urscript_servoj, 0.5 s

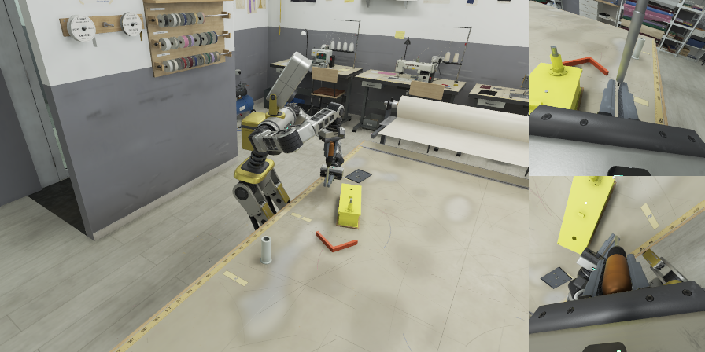R joints 117 43 -89 109 -64 101 -71, 371 -153 309, -1 0 -100, -64 -77 0, 33. L joints 56 26 -82 103 -68 19 -55, 371 -142 140, -1 -98 -21, -100 1 -1, 7. Torso joints 355. Base. Camera 639 -1623 982, -33 81 -48, 93 38 1
servoj([2.0363, 0.7502, -1.5474, 1.9109, -1.1192, 1.7709, -1.2317]) # right
rq_move(179) # right
servoj([0.9809, 0.4540, -1.4332, 1.7943, -1.1844, 0.3294, -0.9618]) # left
rq_move(239) # left
set_torso([0.355])
set_base([0.000, 0.000, 0.0000])

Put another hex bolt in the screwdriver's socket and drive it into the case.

servoj([2.0179, 0.6058, -1.5484, 1.7583, -1.1625, 1.7469, -1.2464]) # right
rq_move(255) # right
servoj([1.0827, 0.6363, -1.4399, 1.8899, -1.1752, 0.4483, -0.9651]) # left
rq_move(235) # left
